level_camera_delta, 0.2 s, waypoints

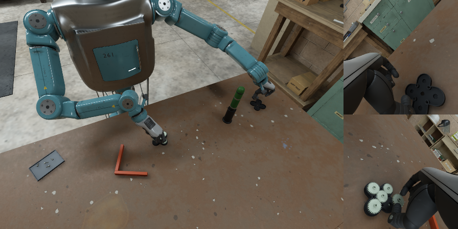R -52 705 406, 0 100 0, 79 0 -61, 12, tips 18 28 107, 18 65 108, 6 45 64. L 507 709 674, 0 100 0, -94 0 -34, 29, tips 16 -17 107, 16 -77 107, 7 -44 74. Base. Camera 744, 2 79 61, 100 -3 0

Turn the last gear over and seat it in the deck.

R500500500500500500496t499502499i500497498m500500500 Lt500500500i500500500m500500499 B500500500
